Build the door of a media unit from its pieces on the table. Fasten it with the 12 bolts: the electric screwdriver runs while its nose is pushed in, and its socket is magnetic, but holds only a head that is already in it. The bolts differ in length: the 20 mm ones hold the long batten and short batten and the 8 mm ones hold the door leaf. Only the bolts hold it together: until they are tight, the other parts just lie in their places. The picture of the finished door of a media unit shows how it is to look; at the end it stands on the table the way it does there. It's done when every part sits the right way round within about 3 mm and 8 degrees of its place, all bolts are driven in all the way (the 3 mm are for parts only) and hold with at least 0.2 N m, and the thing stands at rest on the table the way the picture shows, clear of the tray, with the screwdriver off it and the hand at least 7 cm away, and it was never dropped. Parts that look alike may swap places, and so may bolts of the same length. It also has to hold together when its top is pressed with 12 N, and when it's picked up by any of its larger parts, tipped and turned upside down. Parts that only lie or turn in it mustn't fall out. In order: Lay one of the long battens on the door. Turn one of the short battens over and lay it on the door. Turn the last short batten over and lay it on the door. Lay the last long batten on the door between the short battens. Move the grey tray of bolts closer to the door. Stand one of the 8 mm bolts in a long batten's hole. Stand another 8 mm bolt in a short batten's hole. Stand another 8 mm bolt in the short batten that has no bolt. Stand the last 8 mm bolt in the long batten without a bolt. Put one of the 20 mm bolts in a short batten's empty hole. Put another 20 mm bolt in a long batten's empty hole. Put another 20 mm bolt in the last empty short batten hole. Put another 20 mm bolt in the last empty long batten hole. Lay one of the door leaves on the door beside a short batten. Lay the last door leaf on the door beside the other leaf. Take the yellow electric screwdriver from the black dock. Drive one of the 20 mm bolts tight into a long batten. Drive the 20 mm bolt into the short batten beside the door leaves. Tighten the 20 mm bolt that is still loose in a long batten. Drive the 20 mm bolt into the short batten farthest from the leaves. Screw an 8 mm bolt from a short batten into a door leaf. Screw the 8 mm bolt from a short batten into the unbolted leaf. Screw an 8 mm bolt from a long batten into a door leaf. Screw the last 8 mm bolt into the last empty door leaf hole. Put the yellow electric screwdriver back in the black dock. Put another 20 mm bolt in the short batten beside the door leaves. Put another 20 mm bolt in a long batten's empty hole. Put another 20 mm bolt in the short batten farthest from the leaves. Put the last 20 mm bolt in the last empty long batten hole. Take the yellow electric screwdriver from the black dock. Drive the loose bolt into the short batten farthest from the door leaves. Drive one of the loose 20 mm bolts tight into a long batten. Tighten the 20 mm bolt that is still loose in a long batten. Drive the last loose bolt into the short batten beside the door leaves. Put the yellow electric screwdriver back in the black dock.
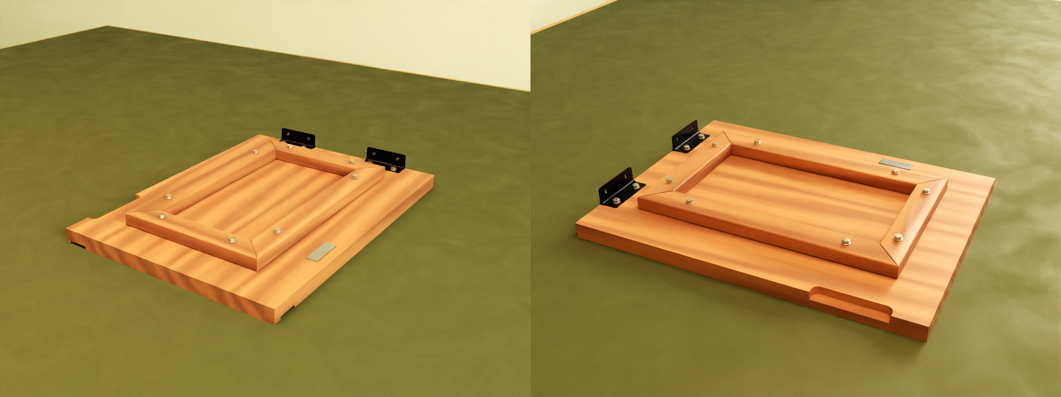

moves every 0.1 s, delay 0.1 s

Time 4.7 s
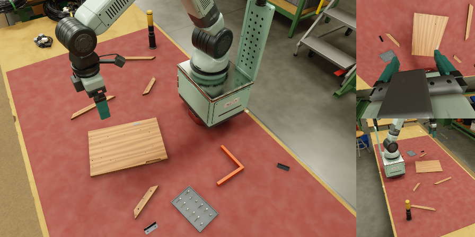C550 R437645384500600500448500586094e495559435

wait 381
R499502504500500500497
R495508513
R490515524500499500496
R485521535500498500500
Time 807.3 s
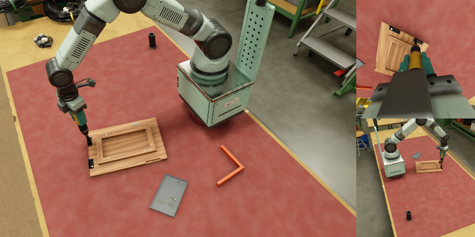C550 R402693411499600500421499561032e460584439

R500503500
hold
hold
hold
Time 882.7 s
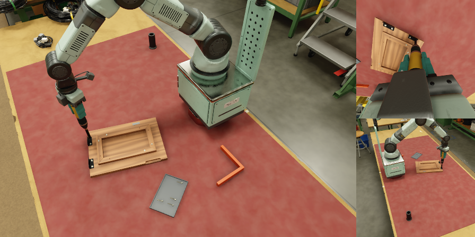C550 R400691418499600500421499561032e460582443

hold
R501499499
hold
hold
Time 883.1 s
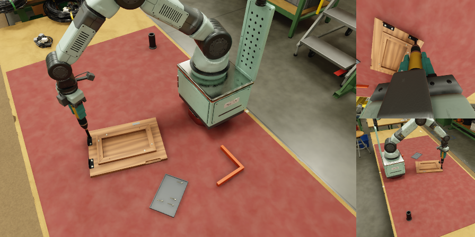C550 R401691418499600500421499561032e460582443

hold
hold
hold
R501500501
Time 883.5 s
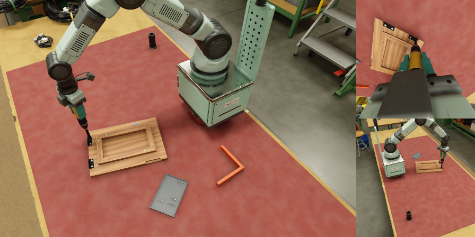C550 R401691417499600500421499561032e460582442

R502501502
R502501501
R501501500
R501501500
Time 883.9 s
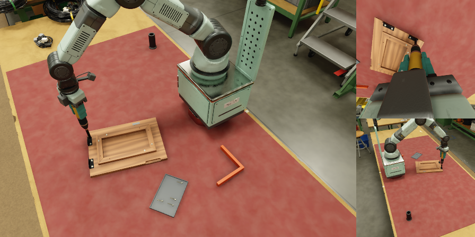C550 R401692418498600500421499561032e461582443

R501502501
hold
hold
hold
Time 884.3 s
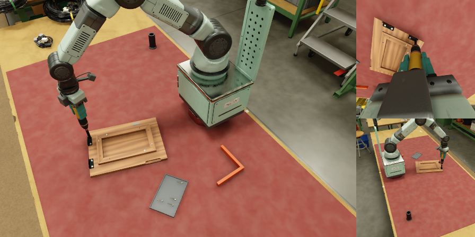C550 R401692418498600500421499561032e460582443

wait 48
R501502500
R500503500
hold
R500503500
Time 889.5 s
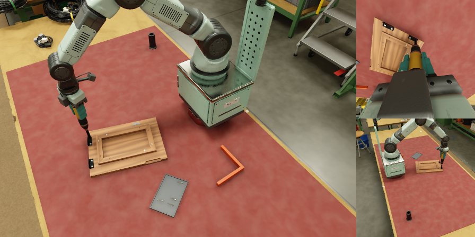C550 R401692418498600500421499561032e460582443

hold
R501503500
R501503500
R501504500
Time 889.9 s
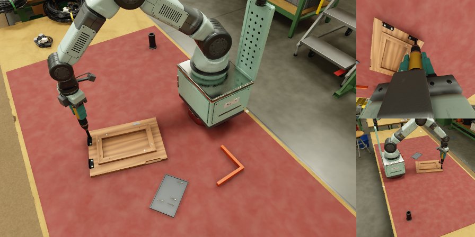C550 R401692418498600500421499561032e460582443

hold
hold
hold
hold
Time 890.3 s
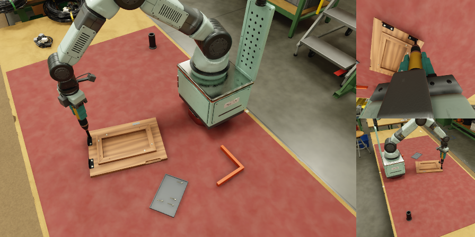C550 R401693418498600500421499561032e460583443

R501504501
hold
hold
hold
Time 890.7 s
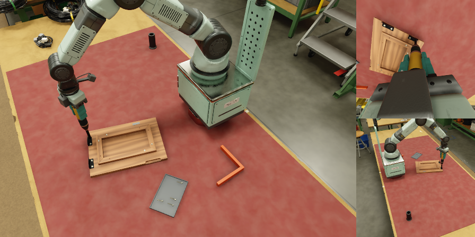C550 R401693418498600499421499561032e460583443

R500504500
hold
hold
hold
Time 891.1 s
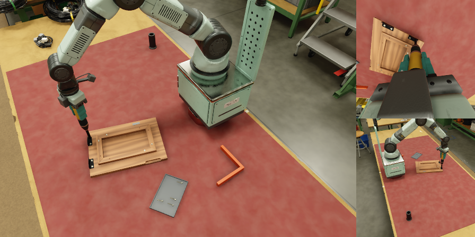C550 R401693418498600500421499561032e460583443

hold
hold
R501504500
hold
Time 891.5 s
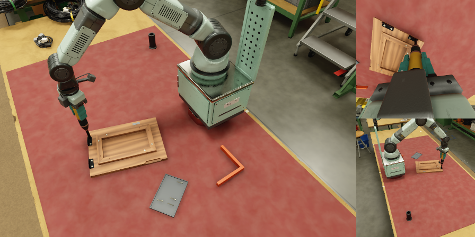C550 R401693418498600500421499561032e460583443

hold
hold
hold
hold
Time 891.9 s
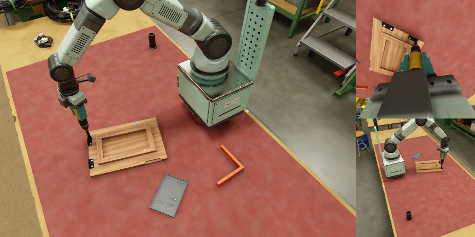C550 R401693418498600500421499561032e460583443

R501504500
hold
hold
hold
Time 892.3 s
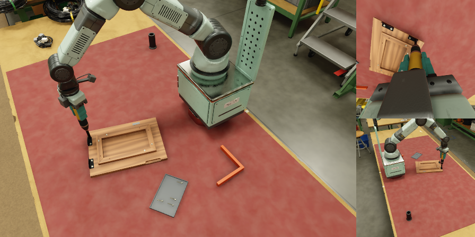C550 R401694418498600500421499561032e460583443

R501504501
hold
R501504500
hold
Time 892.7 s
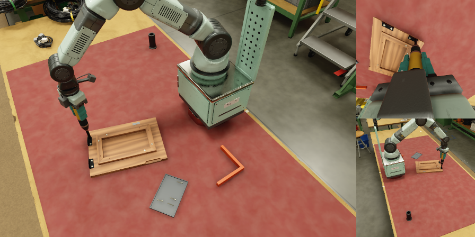C550 R401694418498600499421499561032e460583443

R501504500500501499500
hold
hold
hold
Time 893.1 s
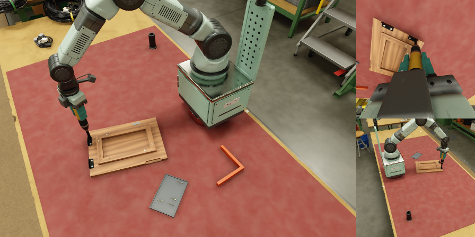C550 R401694418498600500421499562032e460583443

hold
hold
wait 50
R501503500
R501498500500497499500
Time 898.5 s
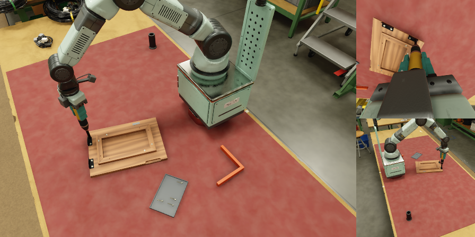C550 R401694418498600500421499562032e460583443

R501492500500495499500
R500487500500497499500
R499481501500501499500
R501481510500505500500
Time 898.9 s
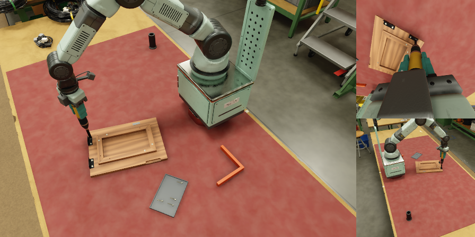C550 R401689418500600500419500559032e461581444

R506486520500507500500
R511489534500510500500
R513489543500512500500
R515488549500513500500
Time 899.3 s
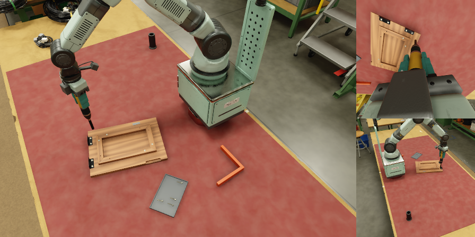C550 R405684431499600500428500569032e466574450

R517488551500513500500
R518487551500514500500
R517487550500513500500
R516486551500514500500
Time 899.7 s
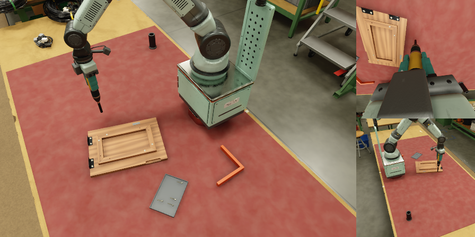C550 R412680452499600500443500582032e473567459

R516485551500514500500
R515487552500513499500
R514489551500513499500
R515490551501514500500
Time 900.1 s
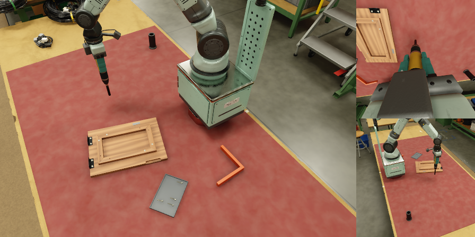C550 R418675474500600499460500592032e479562468

R515489552501513500500
R515489553500513500500
R514489551500513500500
R515490550500514500500
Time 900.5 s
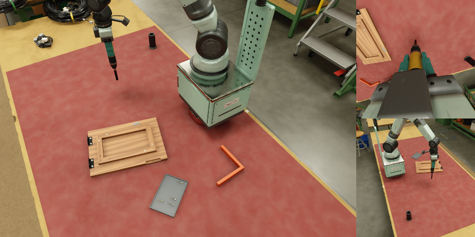C550 R424670495499600500478500598032e484560475

R516491550500514500500
R517493550500514500500
R516496548501513500500
R516497549501513500500
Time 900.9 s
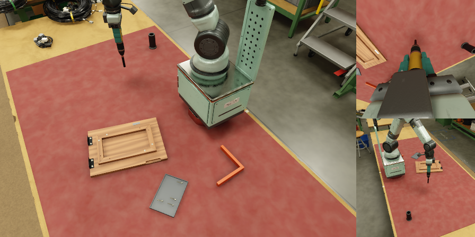C550 R431668516499600500498500600032e486560481

R516495550500514500500
R517495551500514500500
R517496552501514500500
R517497551501514500500
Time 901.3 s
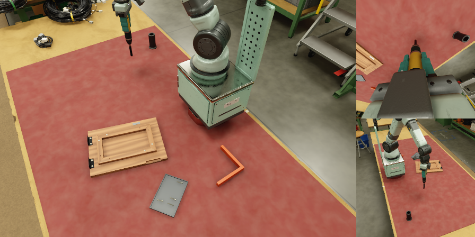C550 R438666537499600501518500598032e486562489

R516497551500514500500
R515497551500513500500
R516498551500514500500
R516499550500514500500
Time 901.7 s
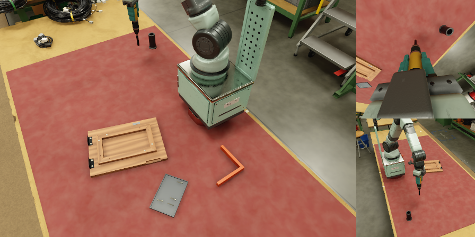C550 R444666558499600500537500593032e484566499

R517500553500514500500
R516499551501513500500
R518498552501514500500
R517499550501513500500
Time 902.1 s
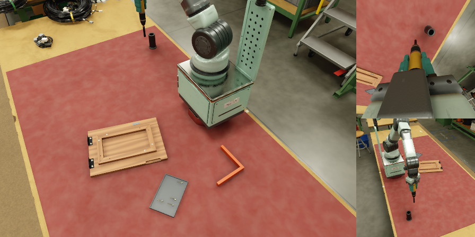C550 R451666577500600501553500585032e483572508

R516502548500512500500
R511509534500508500500
R507517518501505500500
R502524505
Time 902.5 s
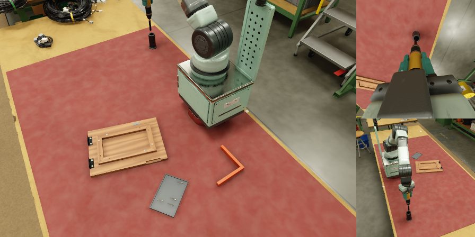C550 R457669595500600501565499576032e483583522

R501526500
R500525498
R500522498
R500520499
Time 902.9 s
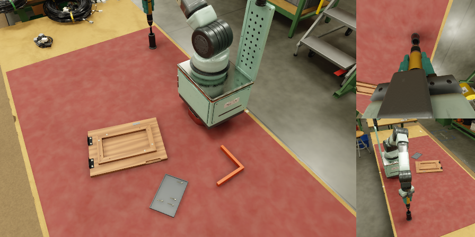C550 R457679595500600501566499575032e482586523

R501520500
R501519499
R501518499
R500511499
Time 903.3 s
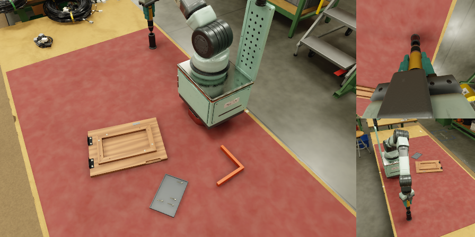C550 R457689594500600501565499576032e480590526

R500504500
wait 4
R500499500
R500501500
R500502500
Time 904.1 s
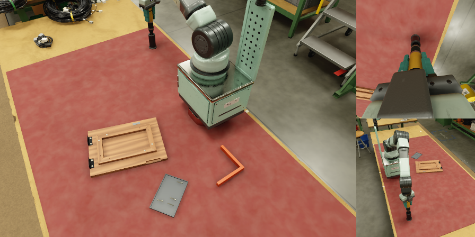C550 R457690594500600501566499576032e480591526

R500503500
R500503500
R500503500
R500502500
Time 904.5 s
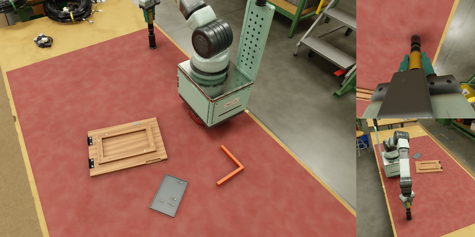C550 R457692594500600501566499576032e479592527

R500502500
R500503500
R501503500
R501503500
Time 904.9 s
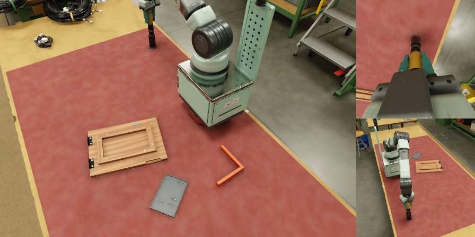C550 R457693594500600501566499576032e479592527

R500502500
R500502500
R500502500
R500503500
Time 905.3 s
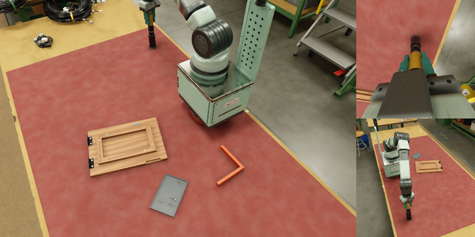C550 R457695594500600501566499576032e479593528

R500503500
R500503499499500500500
hold
hold
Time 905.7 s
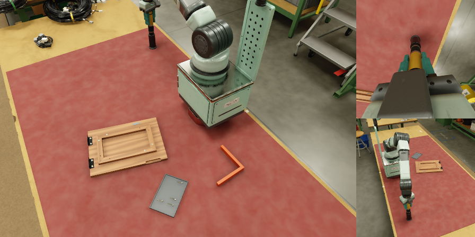C550 R457695594500600501566499576032e479593528

R500502499
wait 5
Re507499505
hold
hold
hold
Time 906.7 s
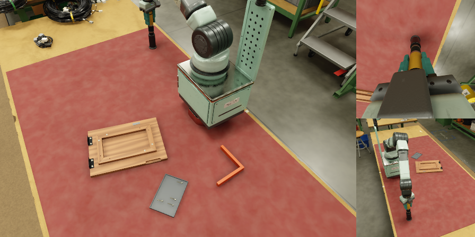C550 R457695594500600501566499576032e481593529

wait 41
R500503499500500500524
hold
hold
hold
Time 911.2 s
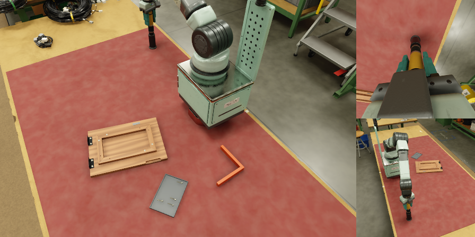C550 R457696594500600501566499576053e481593529

hold
R500492500
R500480501
R500470501
